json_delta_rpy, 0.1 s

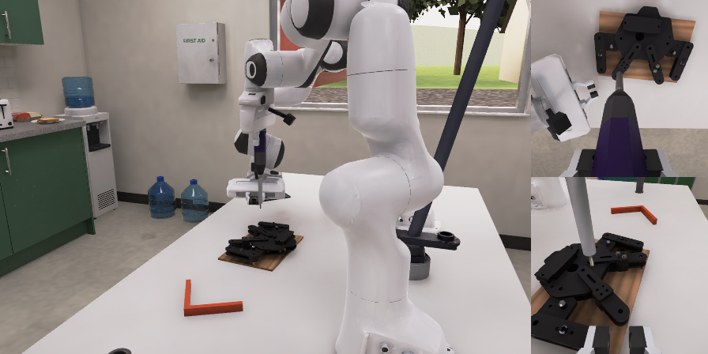R 502 -142 101, -23 92 -33, 97 24 1, 14. L 453 -72 323, 1 -1 -100, 0 100 -1, 34. Camera 17 1081 545, 33 -91 -26, -94 -34 -1

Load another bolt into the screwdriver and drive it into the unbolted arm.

{"right": {"position": {"x": -1.5, "y": 7.9, "z": -8.1}, "rotation": {"roll": -0.7, "pitch": 0.2, "yaw": 1.2}, "grip": 0.11}, "left": {"position": {"x": -0.7, "y": 0.8, "z": -10.1}, "grip": 0.30}}
